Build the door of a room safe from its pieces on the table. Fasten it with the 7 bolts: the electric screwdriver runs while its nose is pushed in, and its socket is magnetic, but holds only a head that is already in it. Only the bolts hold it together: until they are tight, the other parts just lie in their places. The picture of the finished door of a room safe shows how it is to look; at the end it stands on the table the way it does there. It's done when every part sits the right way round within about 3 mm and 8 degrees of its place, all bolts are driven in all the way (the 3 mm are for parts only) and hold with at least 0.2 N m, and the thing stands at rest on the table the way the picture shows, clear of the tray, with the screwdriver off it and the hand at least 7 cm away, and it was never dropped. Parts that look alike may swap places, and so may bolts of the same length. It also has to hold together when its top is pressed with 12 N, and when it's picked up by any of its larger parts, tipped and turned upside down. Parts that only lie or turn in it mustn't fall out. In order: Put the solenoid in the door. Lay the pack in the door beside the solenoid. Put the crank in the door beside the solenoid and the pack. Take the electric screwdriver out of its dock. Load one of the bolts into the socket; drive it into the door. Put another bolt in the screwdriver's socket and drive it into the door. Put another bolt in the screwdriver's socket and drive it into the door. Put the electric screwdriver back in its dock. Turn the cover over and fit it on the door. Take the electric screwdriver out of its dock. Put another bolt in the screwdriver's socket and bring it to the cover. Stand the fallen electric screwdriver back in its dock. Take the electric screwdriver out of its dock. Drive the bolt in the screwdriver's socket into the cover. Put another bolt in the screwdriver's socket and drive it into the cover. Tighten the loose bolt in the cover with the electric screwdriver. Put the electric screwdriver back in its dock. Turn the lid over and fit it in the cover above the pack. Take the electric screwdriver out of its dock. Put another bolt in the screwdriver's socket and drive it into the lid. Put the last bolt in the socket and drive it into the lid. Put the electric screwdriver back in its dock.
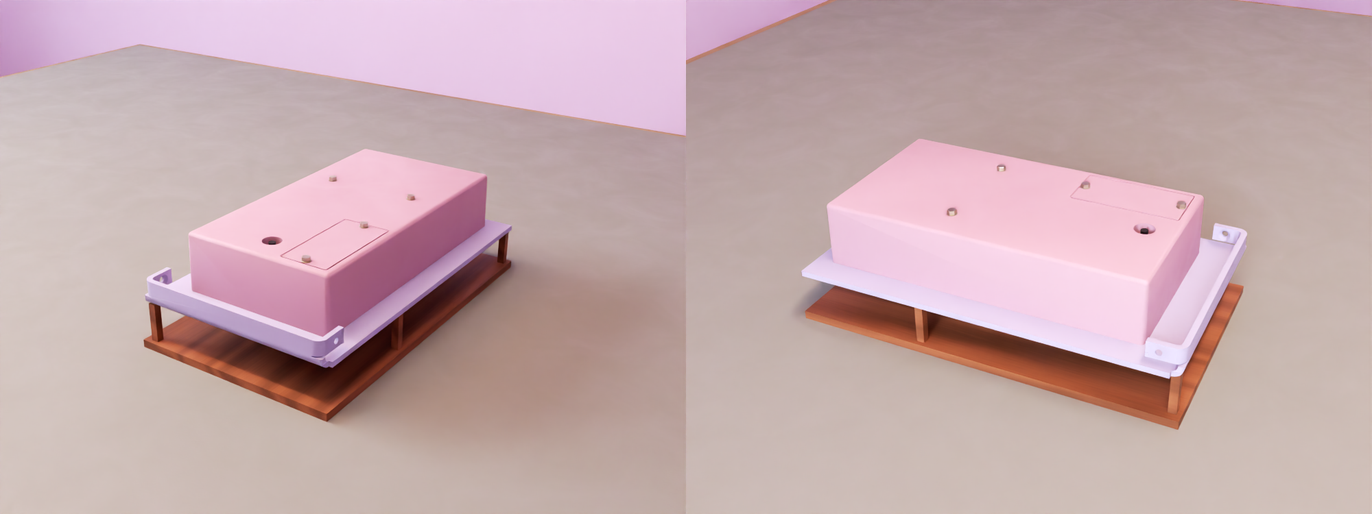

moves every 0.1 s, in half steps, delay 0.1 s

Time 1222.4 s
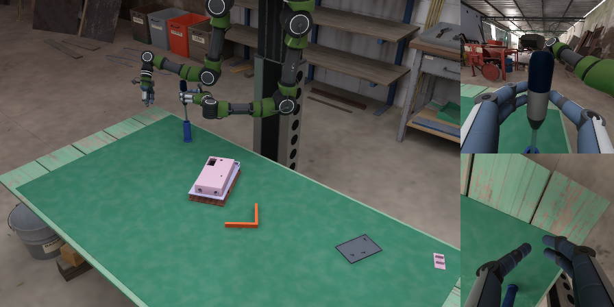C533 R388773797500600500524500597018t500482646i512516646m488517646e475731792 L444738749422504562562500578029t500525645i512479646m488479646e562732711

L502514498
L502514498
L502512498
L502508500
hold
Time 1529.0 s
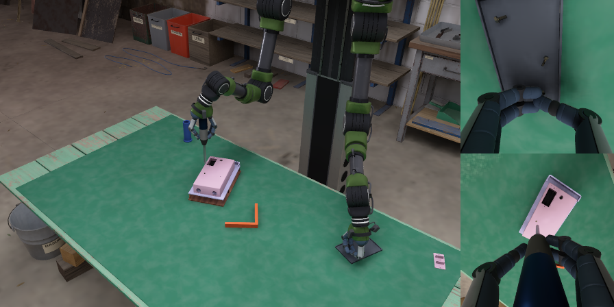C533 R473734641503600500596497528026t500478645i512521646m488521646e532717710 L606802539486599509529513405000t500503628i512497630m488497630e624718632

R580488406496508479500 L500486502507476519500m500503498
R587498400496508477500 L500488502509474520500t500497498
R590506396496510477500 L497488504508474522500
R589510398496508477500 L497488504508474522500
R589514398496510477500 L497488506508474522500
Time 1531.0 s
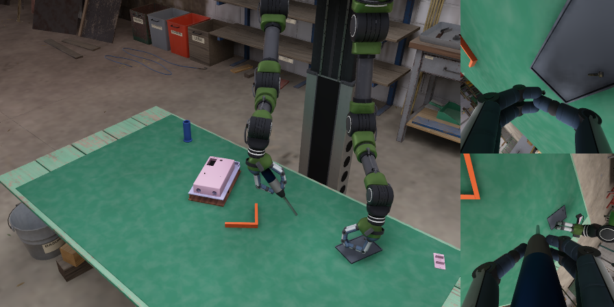C533 R541745562556581483583445509026t500478645i512521646m488521646e538685659 L602795541434575502564557449000t500503628i512497630m488497630e628719633

R537514462495504491500 L492492509511472516500
R526514480 L492492509513472517500
R513508494498502498500 L493490507513474517500
L493490507513474517500
L495492507513474517500
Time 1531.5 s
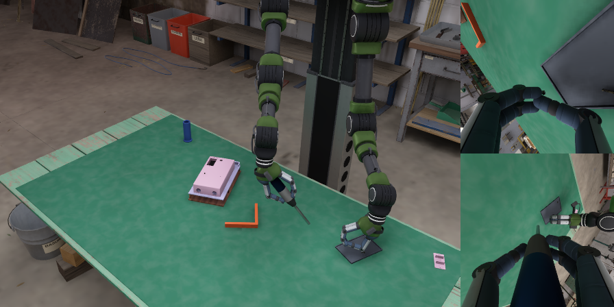C533 R547748557559578481581441509026t500478645i512521646m488521646e539677654 L600794542426567495565569469000t500503628i512497630m488497630e629719634

L493492507513474517500
R499494504 L493492507513474517500
L493492507513474517500
L492492509514474515500
L492492509516474515500
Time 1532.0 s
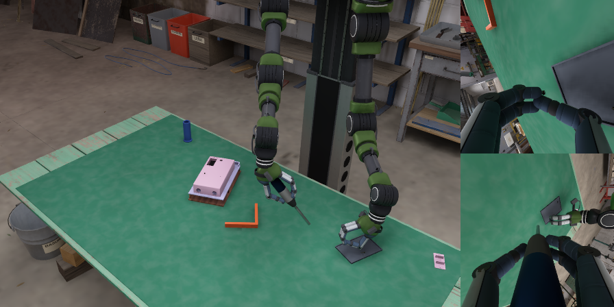C533 R547748557559578481581441509026t500478645i512521646m488521646e539677654 L598793543421560488561578485000t500503628i512497630m488497630e629719635

L492492509516474515500
L492492509516474515500
L492492509516474515500
L493490507516474515500
L493490507516474515500
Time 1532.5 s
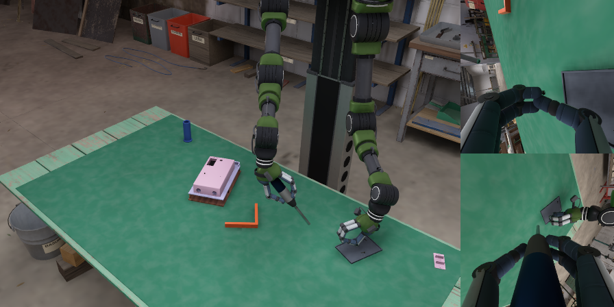C533 R547748557559578481581441509026t500478645i512521646m488521646e539677654 L597792544418554479554584504000t500503628i512497630m488497630e629720637

L493490507516474513500
L493492507518474513500
L490492508518476513500
L490492508518476513500
L490490508518476513500
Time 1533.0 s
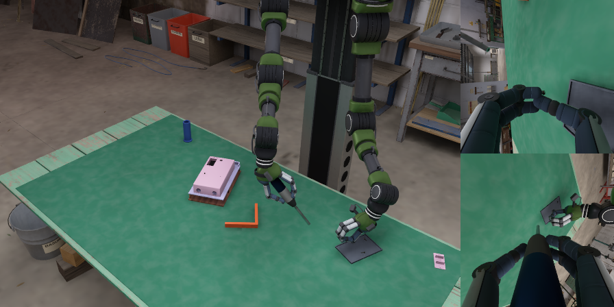C533 R547748557559578481581441509026t500478645i512521646m488521646e539677654 L595790545418549471544587523000t500503628i512497630m488497630e629720639

L493490507518474513500
L493490507518474513500
L493490507520476514500
L493490507520476512500
L493490507520476512500
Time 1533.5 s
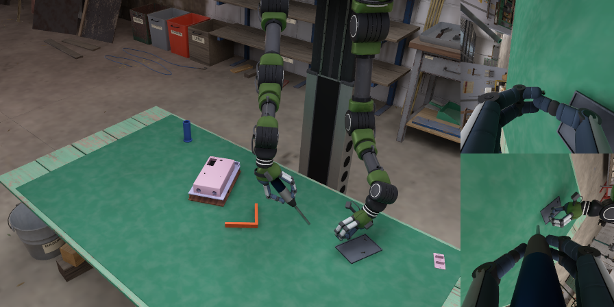C533 R547748557559578481581441509026t500478645i512521646m488521646e539677654 L593788545420547463530585542000t500503628i512497630m488497630e629720641

R499496504 L493492507518480511500
L495494507511486508500
L497496506
hold
L500496502
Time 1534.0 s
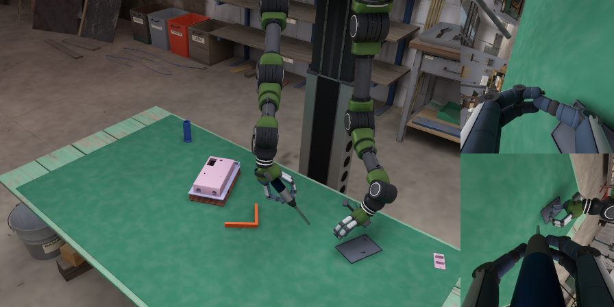C533 R546748556559578481581441509026t500478645i512521646m488521646e539676653 L593788546421546459523584550000t500503628i512497630m488497630e629721642

L500496502500500500500
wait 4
R499494506 L497496504504496503500
R501492506 L495494505511488506500
L492494509517482509500
L490492508521478510500
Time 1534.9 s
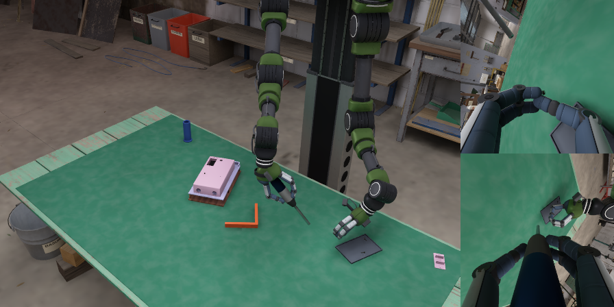C533 R547748557559578481581442509026t500478645i512521646m488521646e539677654 L592787546422546457517581556000t500503628i512497630m488497630e629721643

L490490508521478510500
L488490508523478510500
L490490508523478510500
L490490508522478512500
L490490508523478510500
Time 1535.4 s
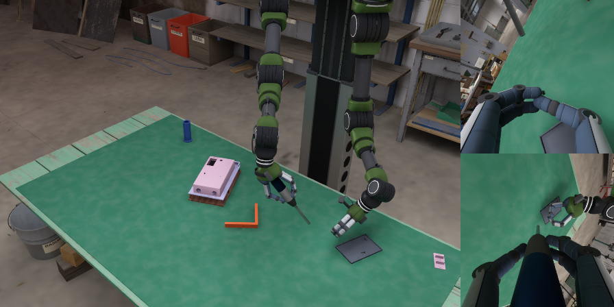C533 R547748557559578481581441509026t500478645i512521646m488521646e539677654 L590786547426548453502572569000t500503628i512497630m488497630e629721644

L490490508525478510500
L491490506525478510500
L491490506525480510500
L491490506525480510500
L491490506525480510500
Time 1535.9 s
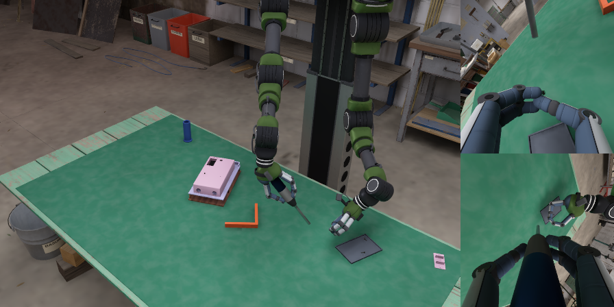C533 R547748557559578481581441509026t500478645i512521646m488521646e539677654 L588785548429551451489561579000t500503628i512497630m488497630e629721645

L491490506525480510500
L490490508525482508500
L488490508527482509500
L488490508527482509500
L488490508527482509500
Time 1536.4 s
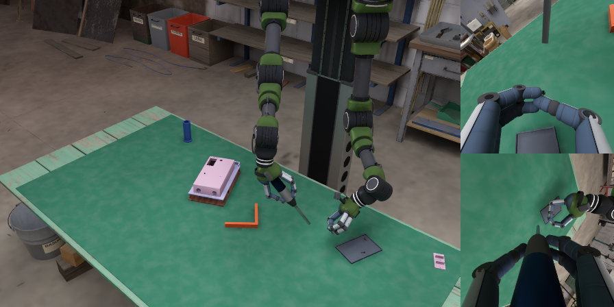C533 R547748557559578481581441509026t500478645i512521646m488521646e539677654 L586783548432555451474545586000t500503628i512497630m488497630e629721644

L490492508527482509500
L491490506527482509500
L491490506527484509500
L491488506527484507500
L489488506529484507500
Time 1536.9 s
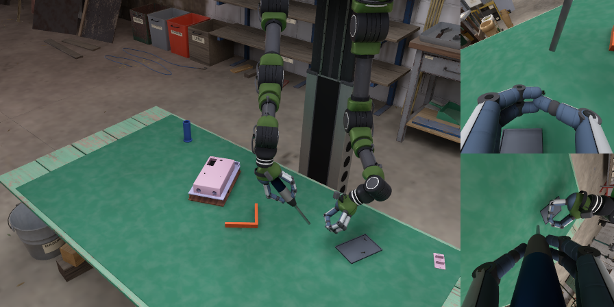C533 R547748557559578481581441509026t500478645i512521646m488521646e539677654 L584782550435561454461525589000t500503628i512497630m488497630e628721644

L489488506529484507500
Rm500484494 L489490504529486509500
L491490505529486509500
L491490505529486507500
Rt500520492 L491490506529486507500
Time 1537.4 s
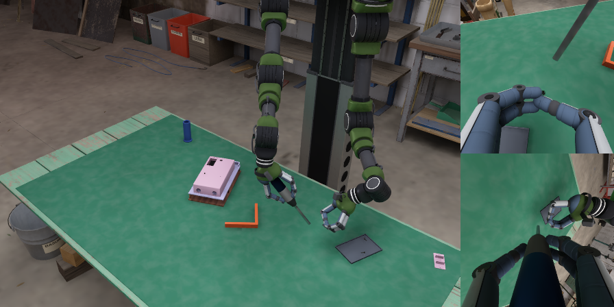C533 R547748557559578481581441509026t500478645i512521646m488521646e539677654 L583780550436566460452507587000t500503628i512497630m488497630e628720641

L489490506529488507500
L489490506531488508500
L489490506531490508500
L489490504532490506500
L489490504532490506500
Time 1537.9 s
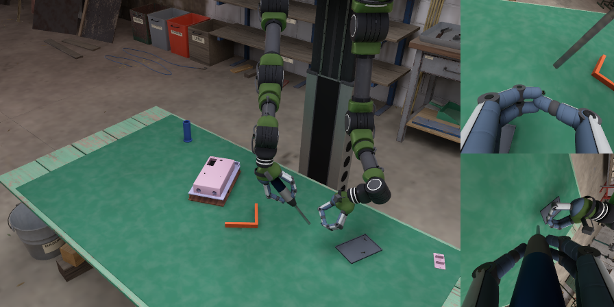C533 R547748557559578481581441509026t500478645i512521646m488521646e539677654 L580779551436570469445486583000t500503628i512497630m488497630e628720638

L489490504532490506500
L489492506532490506500
L489492506532492506500
L489492506532492506500
L489490506532494506500
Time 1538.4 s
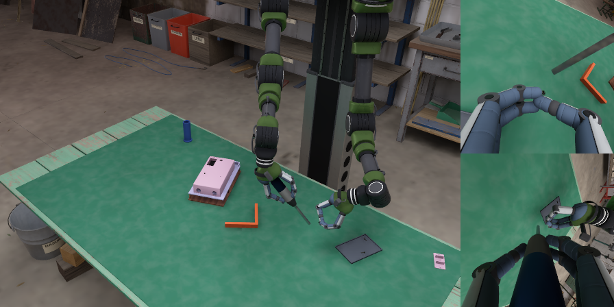C533 R547748557559578481581442509026t500478645i512521646m488521646e539677654 L578778551435574481441467574000t500503628i512497630m488497630e628719633

L488492508532494506500
L487492506532494506500
L487494506532494506500
L487496504530496505500
L489496504526496505500
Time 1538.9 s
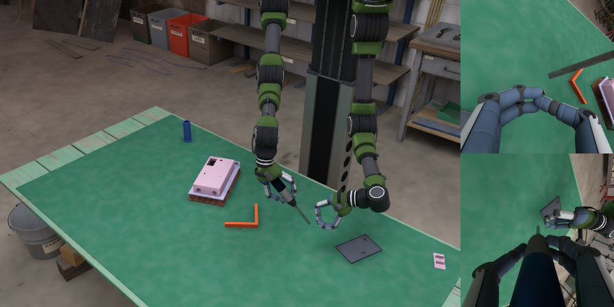C533 R547748557559578481581442509026t500478645i512521646m488521646e539677654 L576777552433574494440450563000t500503628i512497630m488497630e627717627

L489500504522498504500
L489504504516498503500
L489506504
L491508505
hold
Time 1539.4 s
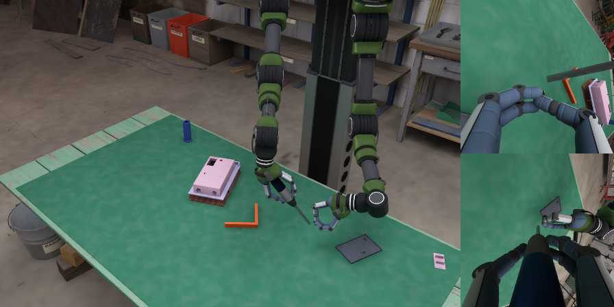C533 R547748557559578481581442509026t500478645i512521646m488521646e539677654 L573778553432573501440443556000t500503628i512497630m488497630e627715623

hold
L498498502
L498498502500500500500
hold
hold
hold
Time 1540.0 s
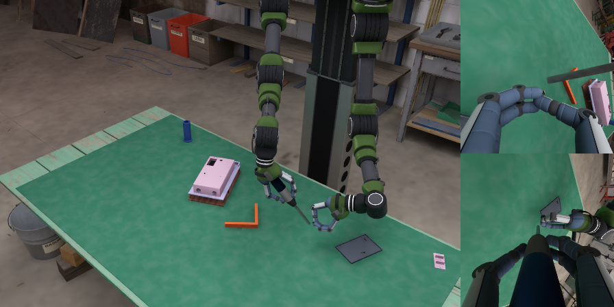C533 R547748557559578481581441509026t500478645i512521646m488521646e539677654 L573778553432573501440443556000t500503628i512497630m488497630e627715623

hold
hold
hold
hold
hold
hold
hold
hold
hold
hold
hold
hold
hold
hold
hold
hold
hold
hold
hold
hold
hold
hold
hold
hold
hold
hold
hold
hold
hold
Rm500485495
hold
hold
hold
hold
hold
hold
hold
hold
hold
hold
hold
hold
hold
hold
hold
hold
hold
hold
hold
hold
hold
hold
hold
hold
Rt500521492
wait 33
L500498502501500504500
L496500497502502511500
L495502495503502519500
L491502492502504523500
L492502490502504523500
L492500490503502519500
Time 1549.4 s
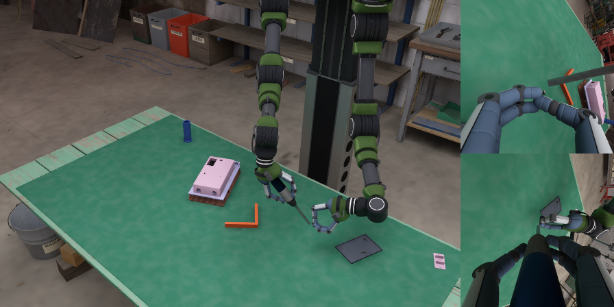C533 R547748557559578481581442509026t500478645i512521646m488521646e539677654 L572779551424565504448436556000t500503628i512497630m488497630e627712616

L491498494501502514500
L490494498
L490492500
L491492503
L495490503500500500500
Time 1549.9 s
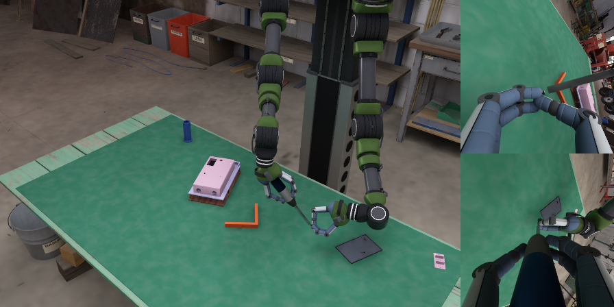C533 R547748557559578481581442509026t500478645i512521646m488521646e539677654 L570779550420560505453432556000t500503628i512497630m488497630e626709610

L497492504
Ri500484494 L497496506
hold
L497500506
hold
